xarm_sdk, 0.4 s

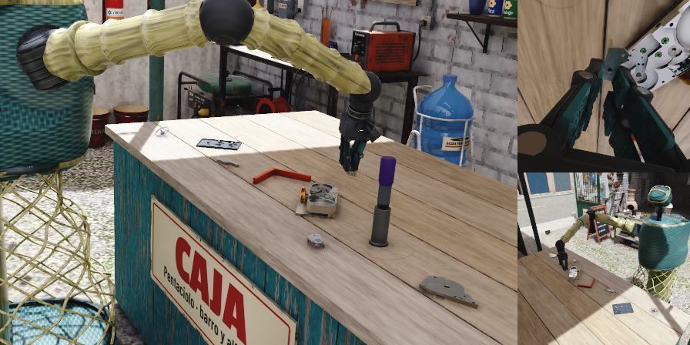R 854 -380 118, 5 29 -96, -100 5 -4, 13. Base. Camera -11 -1999 643, 33 89 -30, 94 -33 6
arm.set_servo_cartesian([854.2, -380.0, 118.1, -177.9, 16.9, -92.2])
arm.set_gripper_position(98)
base.move(0.0, 0.0, 0.0)

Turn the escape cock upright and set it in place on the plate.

arm.set_servo_cartesian([838.7, -365.8, 111.3, -177.3, 16.9, -109.8])
arm.set_gripper_position(0)
base.move(-0.1, 0.0, 0.0)
